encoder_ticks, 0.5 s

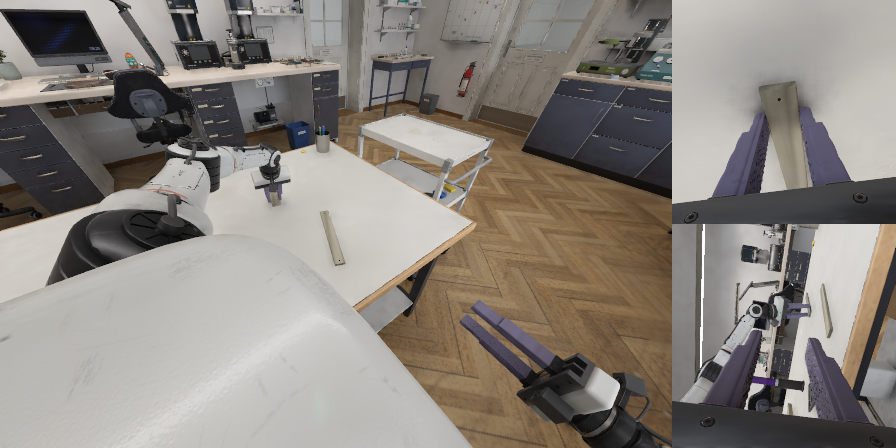R joints 55 33 -87 82 -3 41 -32, 450 82 899, 0 100 1, 0 1 -100, 46. L joints 46 77 -67 41 79 -52 49, 345 842 777, 8 42 -90, -98 19 0, 33. Torso joints 342. Base. Head 55 42. Camera 118 69 1318, 43 61 -67, 82 -57 0
2669,2418,1055,2982,2013,2513,1685,46,2570,2923,1289,2516,2948,1458,2611,33,342,0,0,2048,2675,2526

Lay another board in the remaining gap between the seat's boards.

2666,2333,1057,2946,2003,2464,1690,52,2616,2987,1316,2599,2913,1379,2624,0,342,0,0,2048,2674,2526
